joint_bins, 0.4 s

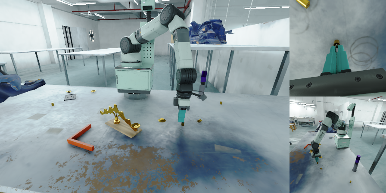R joints -55 63 -20 91 34 33 105, 391 319 36, 0 -1 -100, 100 3 0, 5. Camera 1032 231 401, -92 -14 -36, -15 99 0

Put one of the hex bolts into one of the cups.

128 130 129 127 129 127 128 18
